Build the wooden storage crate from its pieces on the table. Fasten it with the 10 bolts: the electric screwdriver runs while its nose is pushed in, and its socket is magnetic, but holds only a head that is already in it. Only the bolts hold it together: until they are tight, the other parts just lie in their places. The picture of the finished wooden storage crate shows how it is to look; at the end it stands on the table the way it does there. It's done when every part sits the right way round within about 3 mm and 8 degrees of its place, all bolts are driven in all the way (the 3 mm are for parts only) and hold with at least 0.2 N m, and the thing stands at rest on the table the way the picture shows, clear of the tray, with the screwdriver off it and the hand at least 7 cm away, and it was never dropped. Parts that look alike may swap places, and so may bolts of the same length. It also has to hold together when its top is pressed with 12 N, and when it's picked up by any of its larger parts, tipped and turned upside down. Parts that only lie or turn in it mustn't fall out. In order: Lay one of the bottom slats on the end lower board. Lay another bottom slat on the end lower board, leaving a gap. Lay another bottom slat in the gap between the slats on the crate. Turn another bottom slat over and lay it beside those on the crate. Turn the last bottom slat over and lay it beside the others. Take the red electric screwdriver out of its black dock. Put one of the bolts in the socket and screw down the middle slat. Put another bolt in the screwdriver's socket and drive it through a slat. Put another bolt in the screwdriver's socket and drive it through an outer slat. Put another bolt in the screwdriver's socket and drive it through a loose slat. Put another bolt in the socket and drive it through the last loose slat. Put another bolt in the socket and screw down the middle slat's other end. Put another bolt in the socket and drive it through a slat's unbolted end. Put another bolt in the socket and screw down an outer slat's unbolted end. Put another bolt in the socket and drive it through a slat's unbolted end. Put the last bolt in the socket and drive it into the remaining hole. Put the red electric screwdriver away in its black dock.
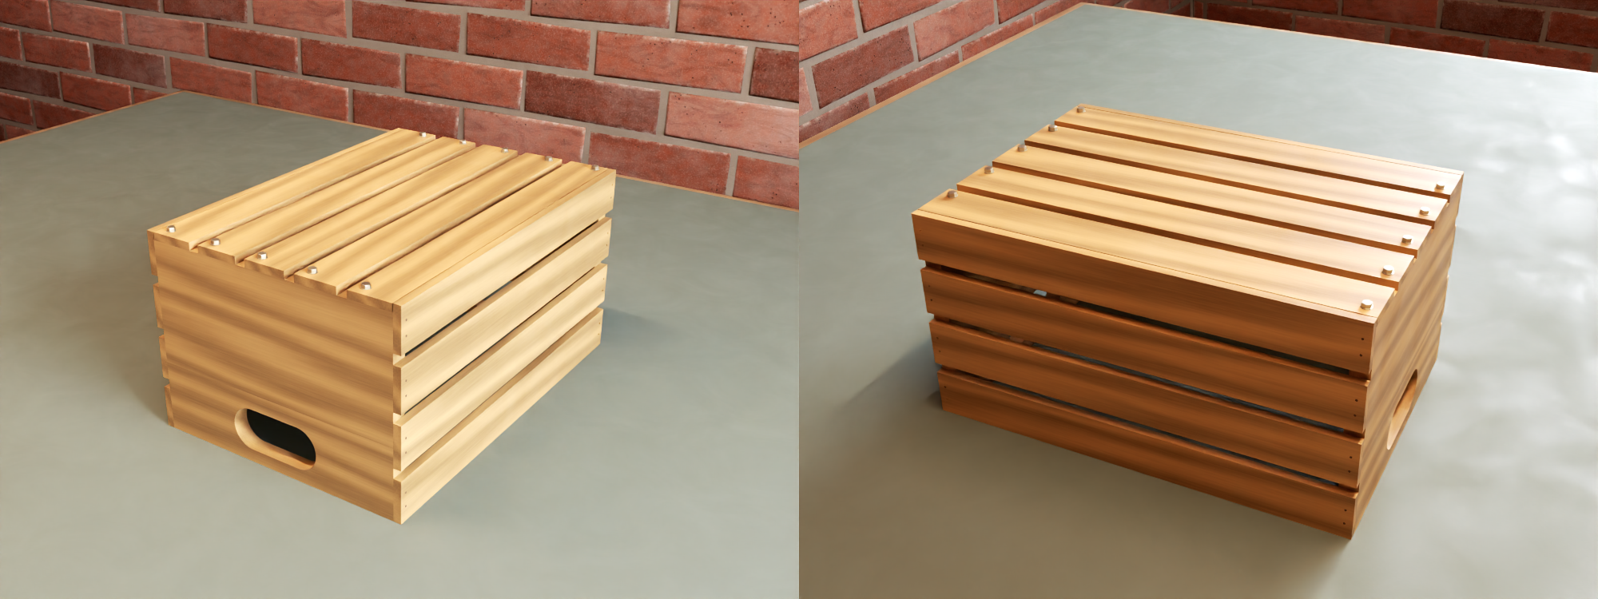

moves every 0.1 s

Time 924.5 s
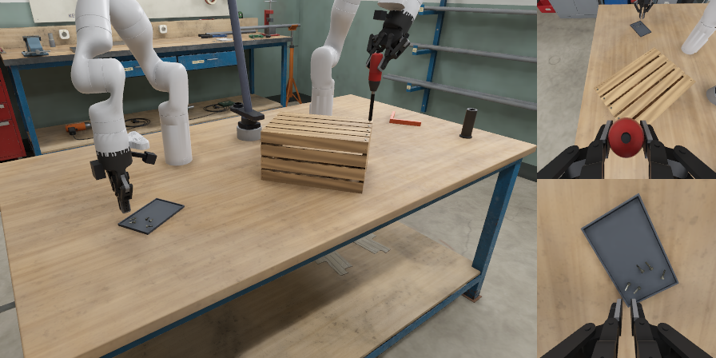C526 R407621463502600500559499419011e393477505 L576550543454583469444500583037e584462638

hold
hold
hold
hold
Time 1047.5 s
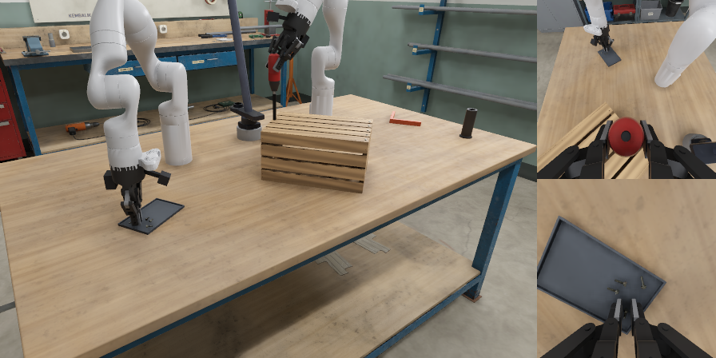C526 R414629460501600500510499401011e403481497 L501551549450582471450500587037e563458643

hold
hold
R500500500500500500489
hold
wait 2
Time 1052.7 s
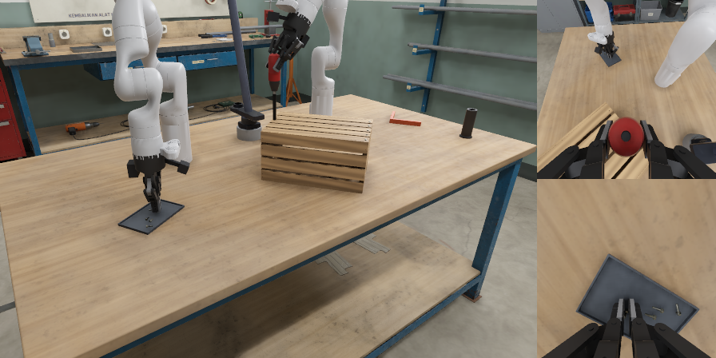C526 R423628474501600500510500401006e411476502 L501551549450582471450500587037e563458643

R500503500500500500514
R501501500500500500507
R501501500
hold
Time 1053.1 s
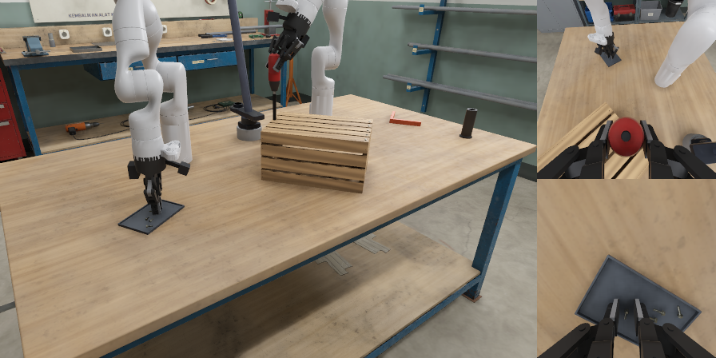C526 R424629473501600499510499401012e411477501 L501551549450582471450500587037e563458643

hold
hold
hold
hold
R499499500
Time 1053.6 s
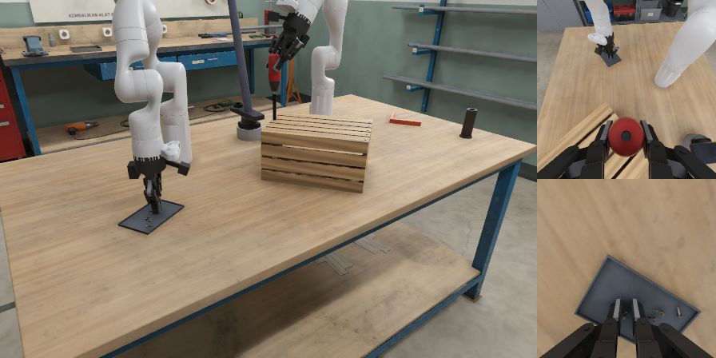C526 R424629474501600499510499401013e411477501 L501551549450582471450500587037e563458643

R499496500
R498491500500501500503
R492487500500506500503
R484486500500512500503
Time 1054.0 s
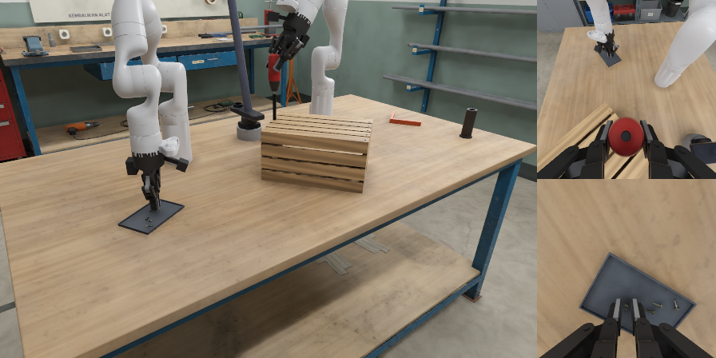C526 R422625474500600500507500400016e410474504 L501551549450582471450500587037e563458643

R481485500500515500495
R484486501500513500500
R491491500500507500500
hold
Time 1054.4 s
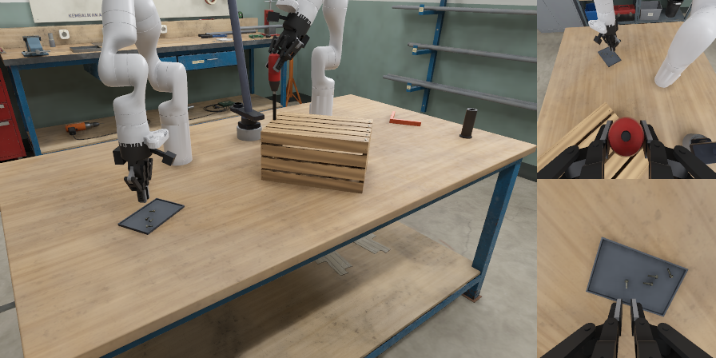C526 R416620474500600499489499401011e407471510 L501551549450582471450500587037e563458643

hold
R500501500500500500500
hold
hold
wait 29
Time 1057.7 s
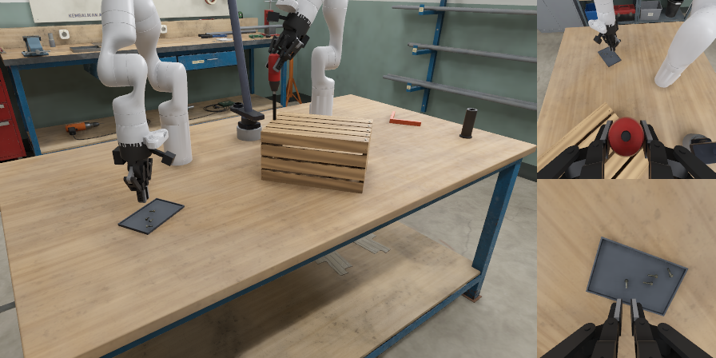C526 R416620474501600499489499401011e407471510 L501551549450582471450500587037e563458643

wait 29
R500501500
R500503500
R501506500
R501506500
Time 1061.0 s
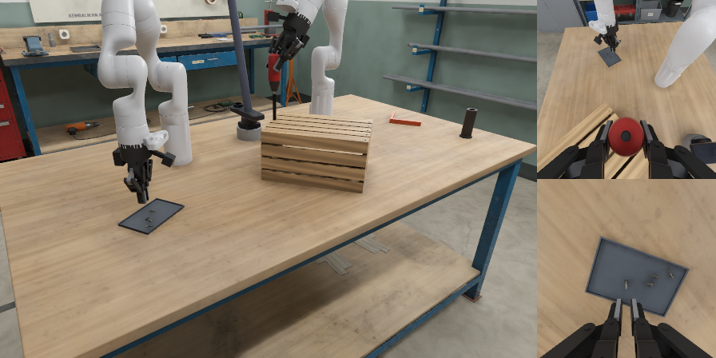C526 R416621474501600499489499401011e407472509 L501551549450582471450500587037e563458643

R502506500
R501506500
R501506500
R501505499
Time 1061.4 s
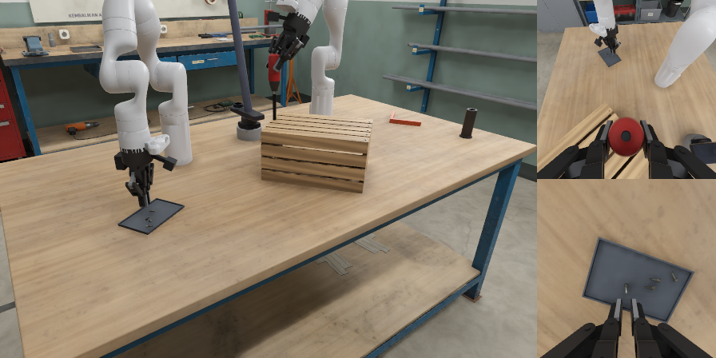C526 R416624474501600499489499401011e407473506 L501551549450582471450500587037e563458643

R502505500
R501506500
R501506500
R501505499
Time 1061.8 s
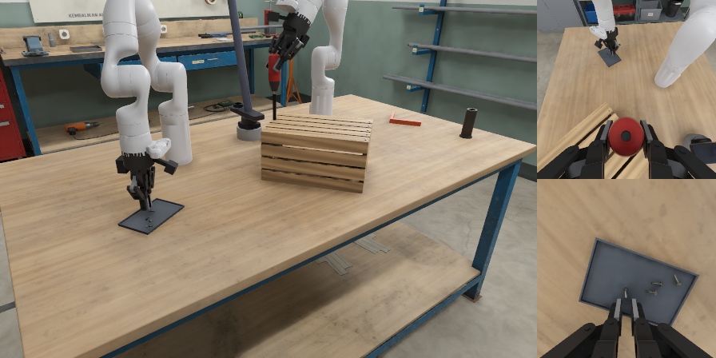C526 R417626474501600499489499401011e408475504 L501551549450582471450500587037e563458643

R501505500
R500505500
R500505501
R500505501
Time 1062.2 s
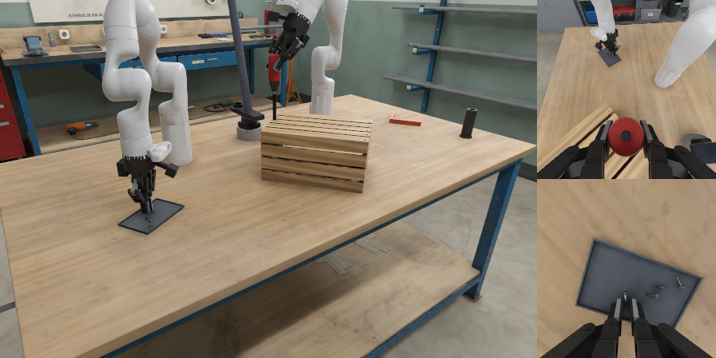C526 R417628474500600499489499401011e408476502 L501551549450582471450500587037e563458643

R500505501
R500500500
hold
hold
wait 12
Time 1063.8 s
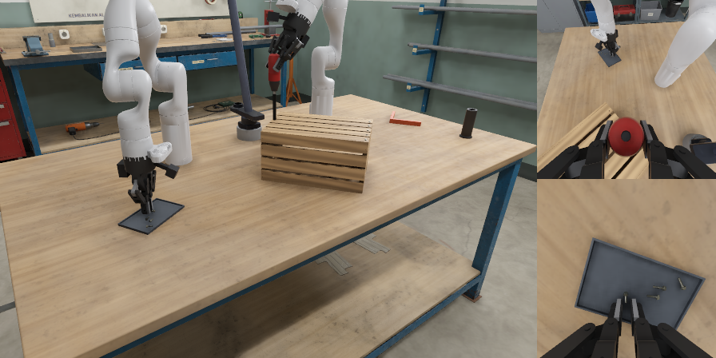C526 R417629474500600499489499401011e408476502 L501551549450582471450500587037e563458643

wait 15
L500507500
hold
hold
hold
hold
hold
hold
hold
hold
hold
hold
hold
hold
hold
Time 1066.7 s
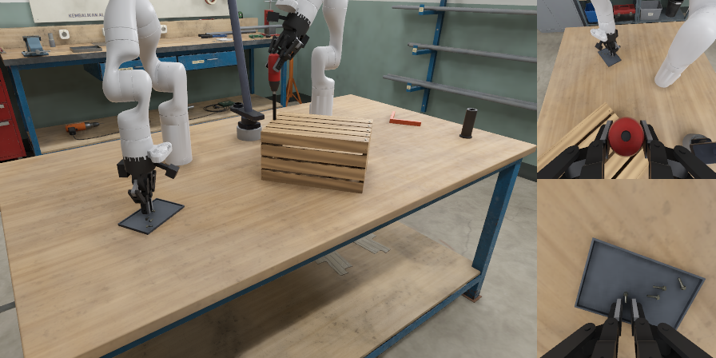C526 R417629474500600499489499401011e408476502 L501551549450582471450500587037e563458643

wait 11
L501506500
hold
hold
hold
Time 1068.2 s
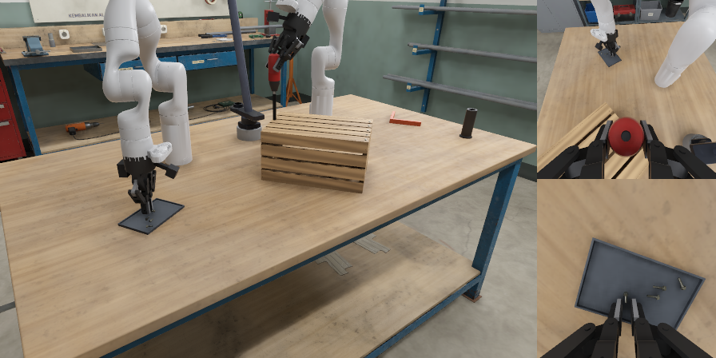C526 R417629474500600499489499401011e408476502 L501551549450582471450500587037e563458643

hold
hold
hold
R500500500500500500489
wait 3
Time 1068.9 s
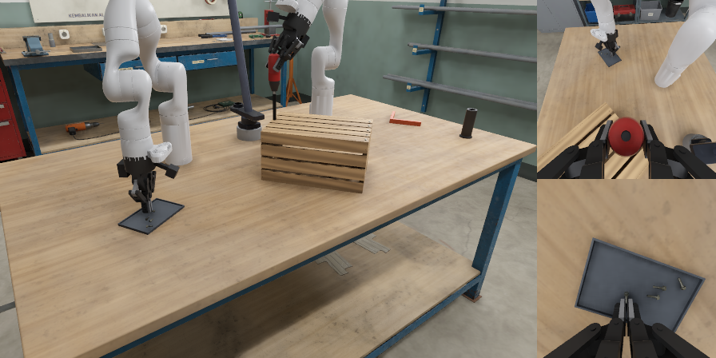C526 R417629474501600499489499401002e408476502 L501551549450582471450500587037e563458643

hold
hold
hold
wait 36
L500507501
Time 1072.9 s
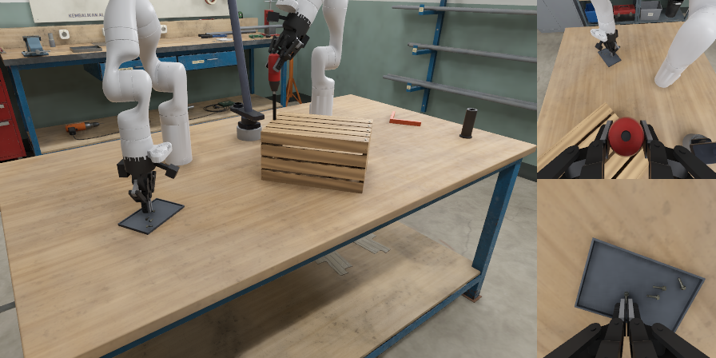C526 R417629474500600499489499401002e408476502 L501551549450582471450500587037e563458643

hold
hold
L501507500
hold
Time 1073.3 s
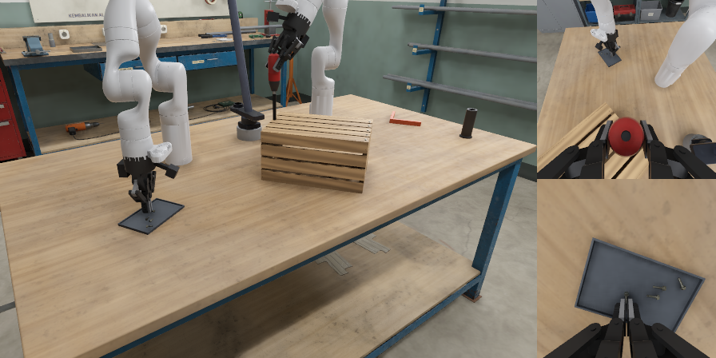C526 R417629474500600499489499401002e408476502 L501551549450582471450501587037e563458643

hold
hold
hold
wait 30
L500506500
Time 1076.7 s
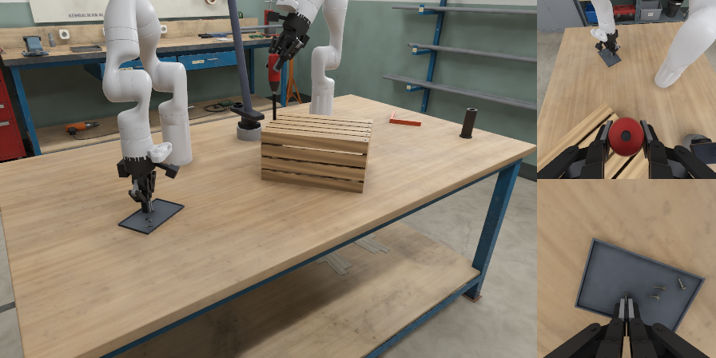C526 R417629474500600499489499401002e408476502 L501551549450582471450500587037e563458643

R500493500 L501498501
R501484500 L501487501
R510477494502498496500 L501479501
R523476487505495489500 L500472498
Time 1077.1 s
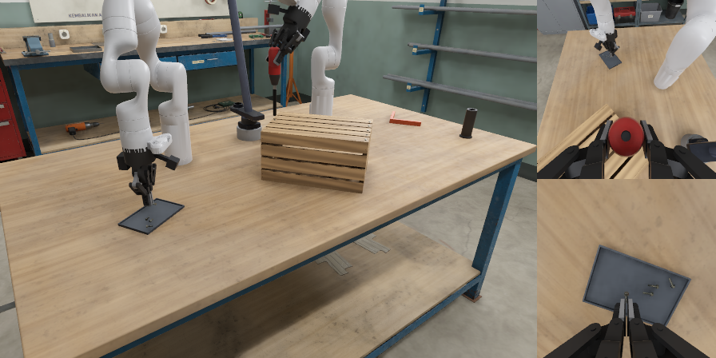C526 R420622472504600501491501400002e406473506 L502545549450581470450501586037e562457645

R534479481507492483500 L499477485
R541484480509490479500 L497486467500499500500
R546488481510490476500 L500497453501498500500
R550488484510490475500 L504503450
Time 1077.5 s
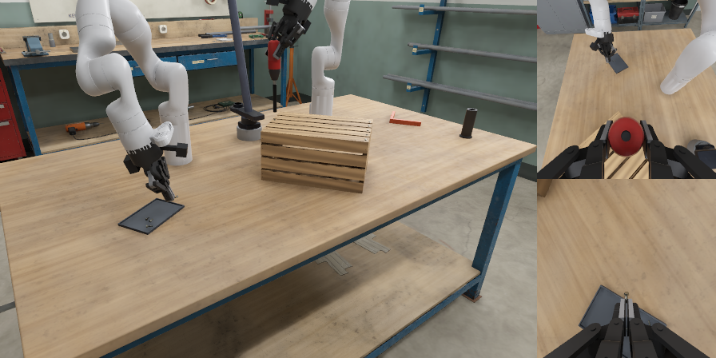C526 R437614464532594515508513401002e391480502 L501541535451582470448500586037e565459635

R552490489509490475500 L508507450499498500500
R553491493508490475500 L509509451
R553492497508490475500 L508511452499498501500
R555492501508491474500 L509512452
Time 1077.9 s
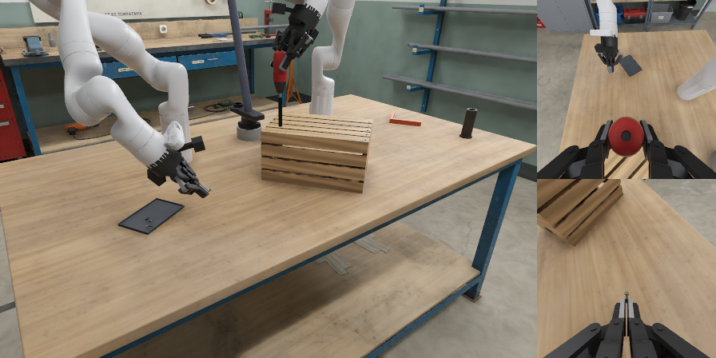C526 R459610462558575531528518406002e379498488 L505546514452582469447500584037e568466615

R554493506508492474500 L507512457500498500500
R551493512508492474500 L506511463
R547494519507492474500 L503511469499498500500
R544495526507493474500 L502511473
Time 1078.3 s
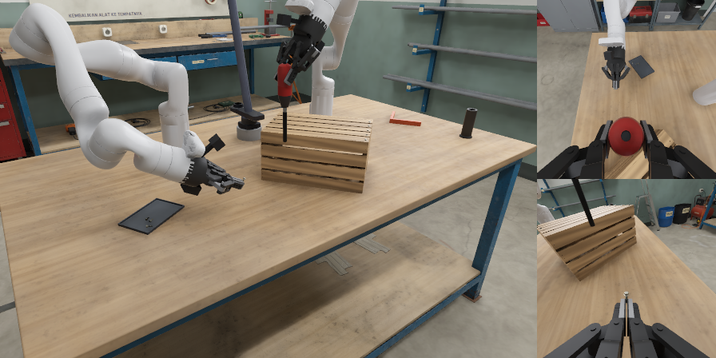C526 R478607466575550544543514411002e374522476 L507550500453582468445501584037e568473600

R541497531507495475500 L498511479
R537497533508495475500 L497509484e500511484
R531498533507496476500 L496508491
R526499533506497478500 L499506497
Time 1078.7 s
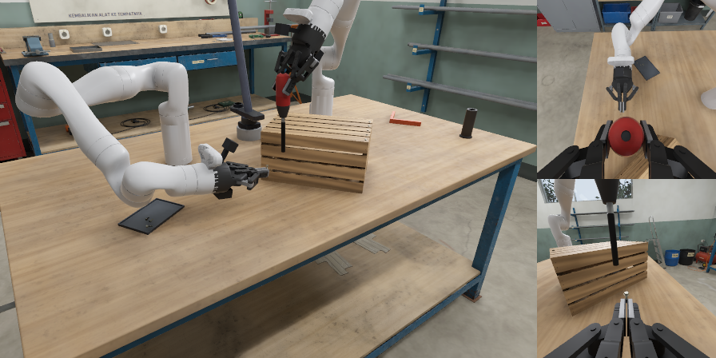C526 R494606481583512554554504416002e370551469 L505555493453582468445501583037e567478593

R521500529505498484500 L501504500500499500500
R518501524503498490500
R515500517502499495500
R511500512
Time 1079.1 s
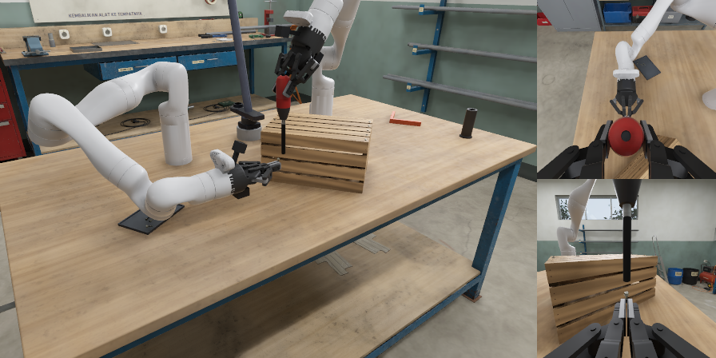C526 R502606490582498557557500418002e372568468 L506556493453582467444501583037e567478593

R507500506 L500499500
R506501504
R504500503
R501500501
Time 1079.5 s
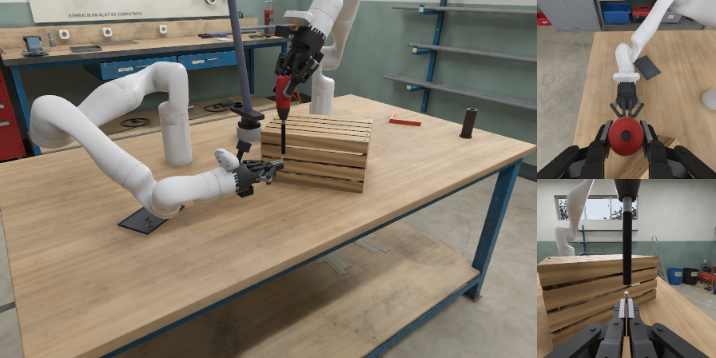C526 R504606491583499556556500417002e373569467 L506556493453582467444501583037e567478593

hold
hold
hold
R500500500
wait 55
R500500500500500500507 L500500500
L498502500
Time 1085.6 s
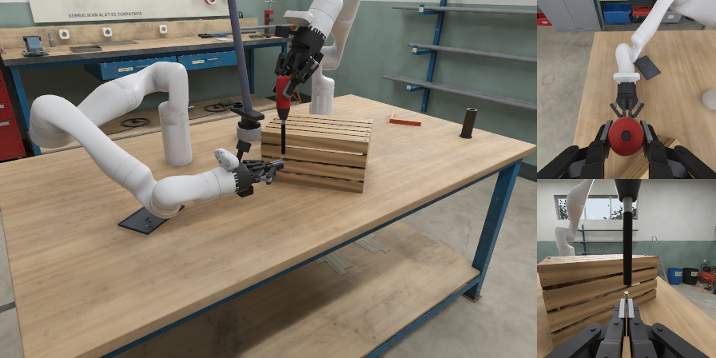C526 R504606491583499556556500417002e373569467 L506556492453582467444501583037e567478593

L497503500
L497504500
L499503499
L500503500
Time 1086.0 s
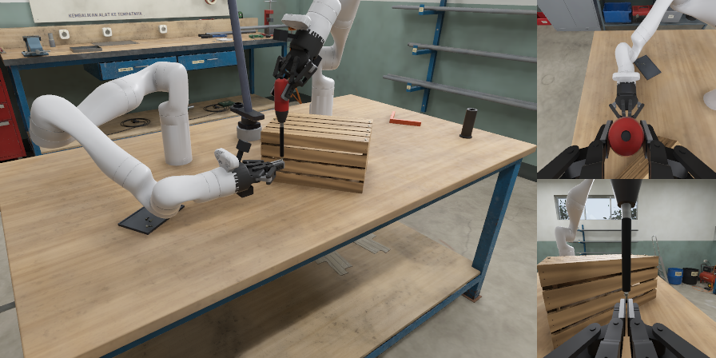C526 R504606491583499556556500417003e373569467 L505558492453582467444501583037e567479592

L500503500
L501504500
L501506500
L500507501
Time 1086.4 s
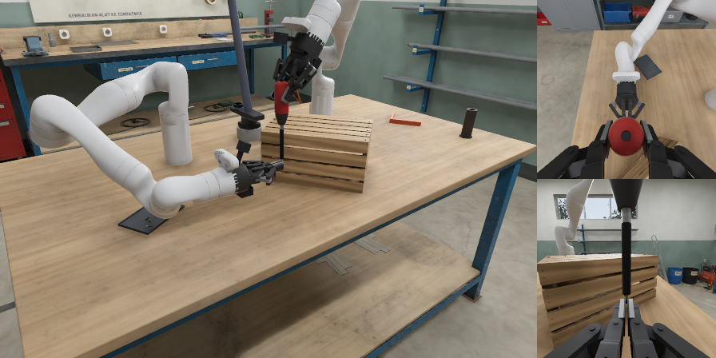C526 R504607491583499556556500417003e373569467 L505560492453582467444501583037e567479592

L500507501
hold
hold
hold
hold
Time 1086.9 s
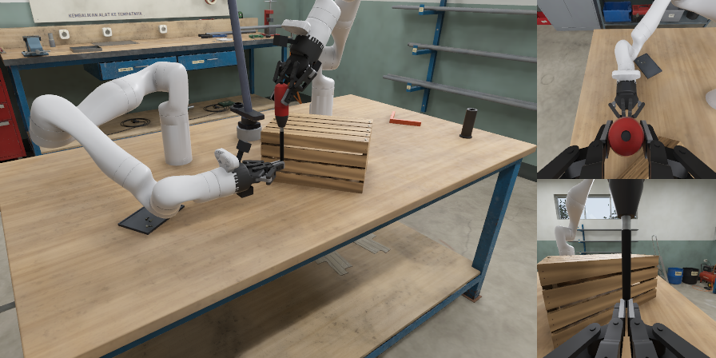C526 R504607491583499556556500417003e373569467 L505561492453582467444501583037e567479592

L500501500
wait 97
R500499500500500500513
hold
hold
hold
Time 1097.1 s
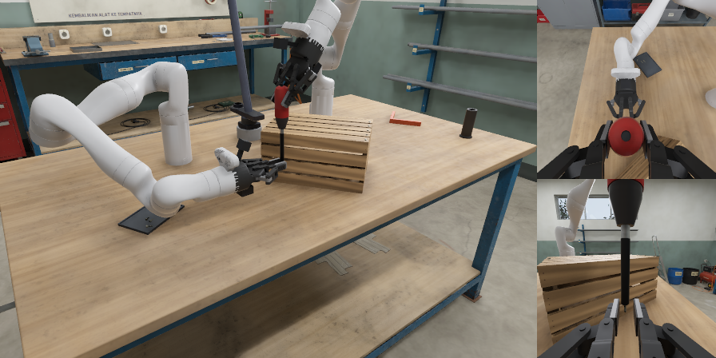C526 R504606492583499556556500417019e373568467 L505563493453582468444500583037e567479591

hold
hold
hold
hold
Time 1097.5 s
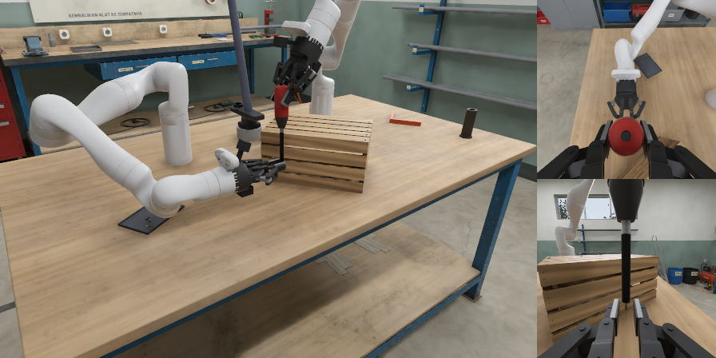C526 R504606491583499556556500417019e373569467 L505562492453582467444501583037e567479591

hold
hold
hold
hold
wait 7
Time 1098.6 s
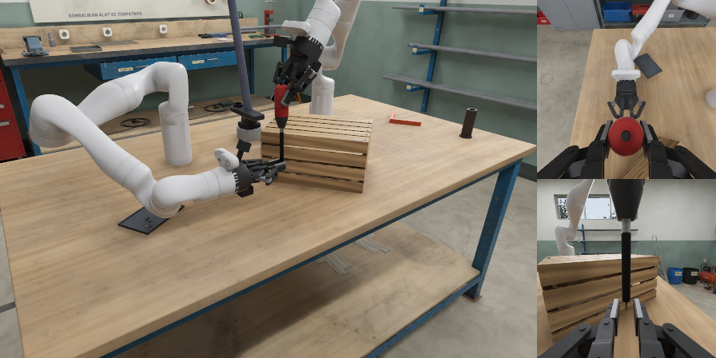C526 R504606491583499556556500417019e373569467 L505562492453582467444501583037e567479591

hold
hold
hold
hold
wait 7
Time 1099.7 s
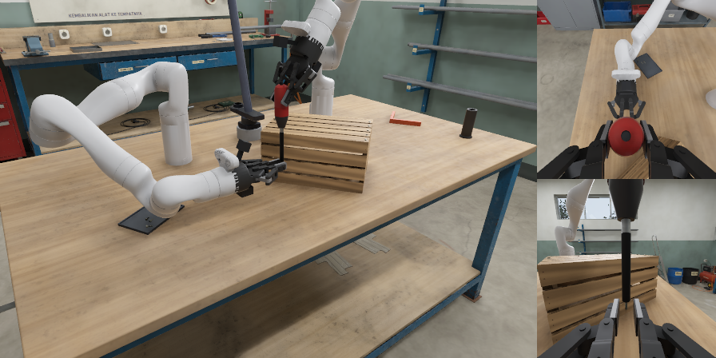C526 R504606491583499556556500417019e373569467 L505562492453582467444501583037e567479591

hold
hold
hold
hold
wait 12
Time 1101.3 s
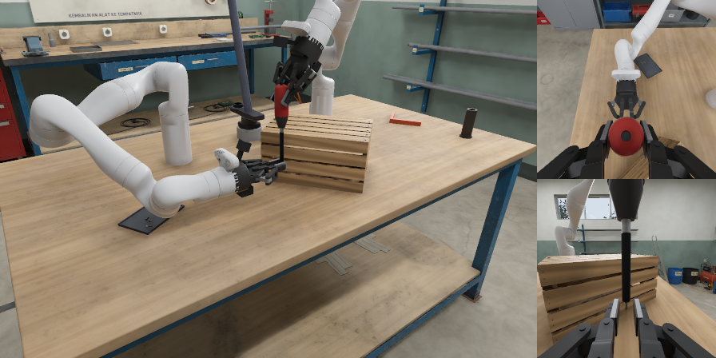C526 R504606491583499556556500417019e373569467 L505562492453582467444501583037e567479591

hold
hold
hold
hold
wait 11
